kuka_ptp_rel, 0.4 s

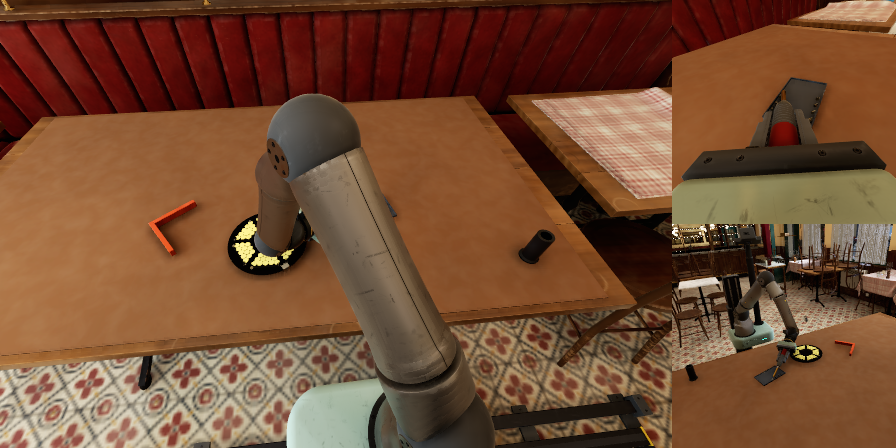R joints -28 41 5 119 -92 69 -22, 546 74 49, 60 -70 -37, -76 -65 0, 30. Torso joints 405. Base. Camera 9 141 652, 63 -7 -77, -12 -99 0

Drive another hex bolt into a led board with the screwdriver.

PTP_REL {A1 3.05, A2 0.19, A3 -0.24, A4 0.80, A5 -3.50, A6 -1.29, A7 0.91}
GRIP(0.2)
